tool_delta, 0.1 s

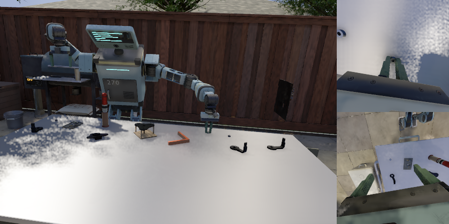R -714 144 1529, 0 100 0, 100 0 -1, 110. L 280 505 1346, 0 100 0, -100 0 1, 15. Base. Camera 522, 1 28 96, 100 -5 0

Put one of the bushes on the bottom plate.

R500500500 L500502483500500500494
